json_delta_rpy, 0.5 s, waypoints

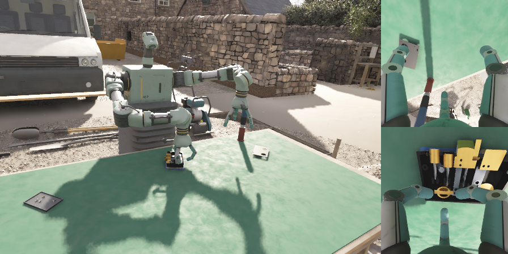R 532 -1 25, 7 2 -100, -57 82 -2, 46, tips 0 -32 133, 27 16 132, -26 15 132. L 540 330 199, -1 0 -100, 0 -100 0, 142, tips 0 82 147, 71 -41 147, -71 -41 147. Base. Camera 1531 -582 650, -80 49 -35, 50 86 7

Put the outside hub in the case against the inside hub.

{"right": {"position": {"x": 0.4, "y": 0.5, "z": 14.1}, "grip": 0.35, "thumb": {"thumb_x": 0.0, "thumb_y": 0.5, "thumb_z": -0.5}, "index": {"index_x": 4.0, "index_y": 2.5, "index_z": 2.0}, "middle": {"middle_x": -1.2, "middle_y": 0.7, "middle_z": 0.4}}, "left": {"position": {"x": 0.1, "y": 0.0, "z": 0.0}, "rotation": {"roll": 0.2, "pitch": 0.0, "yaw": 0.0}}}
